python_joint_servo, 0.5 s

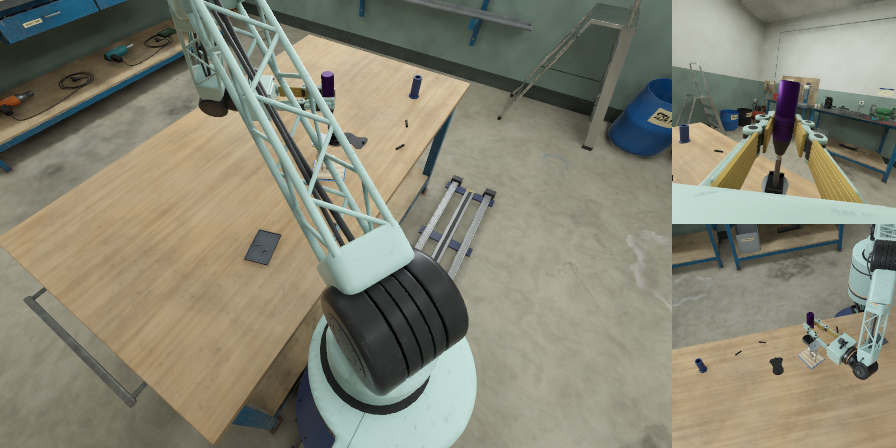R joints 26 62 93 -60 104 -22, 488 -540 299, -86 -51 1, -51 86 0, 36. Torso joints 166. Base. Camera 19 149 825, 31 -49 -82, -84 -54 0
arm.servo_j([0.456, 1.078, 1.625, -1.039, 1.817, -0.375])
arm.gripper.move(0.036)
torso.move(0.166)
base.move(0.000, 0.000, 0.000)

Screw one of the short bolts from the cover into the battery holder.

arm.servo_j([0.456, 1.087, 1.621, -1.038, 1.815, -0.371])
arm.gripper.move(0.024)
